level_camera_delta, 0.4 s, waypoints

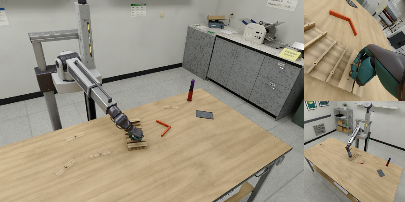R -42 1023 1053, -4 100 0, 99 4 16, 0, tips 18 38 103, 20 56 103, 7 33 76, -8 29 68, -17 31 61. Base. Camera 1815, 4 55 84, 100 -6 0

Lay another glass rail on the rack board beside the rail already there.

R501503500500499498500t500502499i501497498m500500500r500500499l500500500 B500500500
